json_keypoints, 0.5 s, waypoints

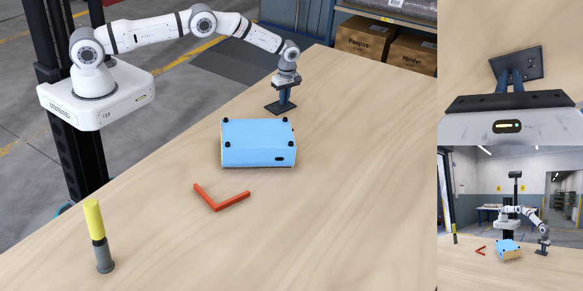R 484 603 24, 0 0 -100, -38 -92 0, 11. Base. Camera 1318 -759 978, -53 60 -60, 75 66 0
{"arm": {"points": [484.4, 602.9, 144.2, 489.9, 617.5, 24.2, 478.0, 588.9, 24.2]}, "base": [0.0, 0.0, 0.000]}

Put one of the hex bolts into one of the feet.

{"arm": {"points": [484.4, 600.8, 133.8, 489.9, 615.3, 13.8, 478.0, 586.7, 13.8]}}
